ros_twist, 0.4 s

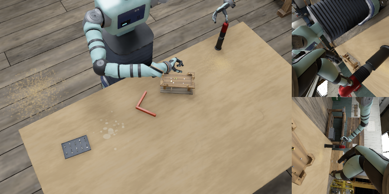R 541 79 221, 41 61 -68, -67 71 23, 16, tips 12 20 105, 13 60 106, 5 36 62. L 341 548 185, 81 -46 -37, 55 82 17, 59, tips 13 -6 106, 17 -77 106, 4 -78 105. Base. Camera 1255 -597 1492, -44 27 -86, 53 85 0

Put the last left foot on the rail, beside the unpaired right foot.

right_twist: {linear: {x: 0.000, y: -0.001, z: 0.000}, angular: {x: 0.00, y: 0.00, z: 0.00}}
right_gripper: {position: 0.015}
right_thumb: {thumb_x: 0.000, thumb_y: 0.000, thumb_z: 0.000}
right_index: {index_x: 0.000, index_y: 0.000, index_z: 0.000}
right_middle: {middle_x: 0.000, middle_y: 0.000, middle_z: 0.000}
left_twist: {linear: {x: 0.046, y: -0.029, z: -0.059}, angular: {x: -0.01, y: -0.04, z: 0.02}}
left_gripper: {position: 0.071}
left_thumb: {thumb_x: 0.000, thumb_y: 0.000, thumb_z: 0.000}
left_index: {index_x: 0.000, index_y: 0.000, index_z: 0.000}
left_middle: {middle_x: 0.000, middle_y: 0.000, middle_z: 0.000}
cmd_vel: {linear: {x: 0.000, y: 0.000}, angular: {z: 0.000}}
